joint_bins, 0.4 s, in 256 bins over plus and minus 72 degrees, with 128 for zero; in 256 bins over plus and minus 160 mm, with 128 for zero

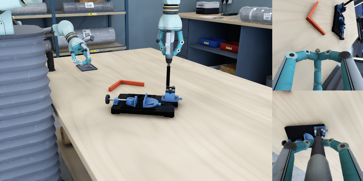R joints 101 24 -115 52 -99 97 -116, 646 -257 212, -1 0 -100, 34 -94 0, 21, tips 0 -19 145, 15 11 145, -15 8 145. L joints 25 51 -35 119 -118 69 -50, 433 146 107, 23 -72 -66, 22 -62 75, 0, tips 0 9 132, 8 -4 133, -6 -3 131. Torso joints 368. Base. Camera 49 -1140 438, 43 84 -34, 89 -46 -1

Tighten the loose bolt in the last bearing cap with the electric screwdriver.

124 128 129 127 128 125 129 11 128 128 128 128 127 128 128 128 128 128 128 128 128 128 128 128 0 128 128 128 128 128 128 128 128 128 128 128 128 128
